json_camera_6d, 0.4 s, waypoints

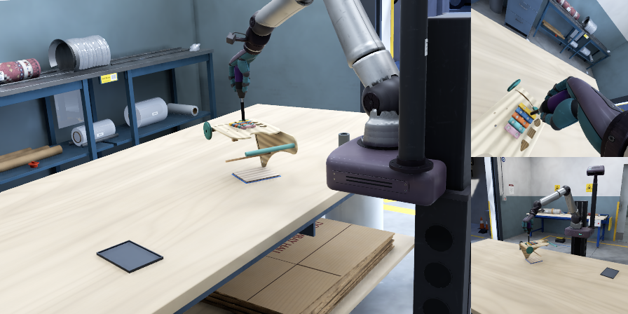R 16 -224 1934, 5 96 28, -58 -20 79, 26, tips 15 25 124, 21 65 126, 4 66 125, -13 59 122, -28 61 109. Base. Camera 622, -6 -96 -28
{"arm": {"position": [0.016, -0.224, 1.934], "rotation": [-0.814, 0.202, -0.544, -0.578, -0.196, 0.792], "gripper": 0.026, "thumb": [0.015, 0.025, 0.124], "index": [0.021, 0.065, 0.126], "middle": [0.004, 0.066, 0.125], "ring": [-0.013, 0.059, 0.122], "little": [-0.028, 0.061, 0.109]}, "base": [0.000, 0.000, 0.000]}

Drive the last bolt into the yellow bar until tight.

{"arm": {"position": [0.016, -0.223, 1.933], "rotation": [-0.814, 0.202, -0.545, -0.579, -0.195, 0.792], "gripper": 0.011, "thumb": [0.019, 0.061, 0.110], "index": [0.020, 0.044, 0.118], "middle": [0.005, 0.054, 0.121], "ring": [-0.013, 0.059, 0.122], "little": [-0.028, 0.061, 0.109]}, "base": [0.000, 0.000, 0.000]}
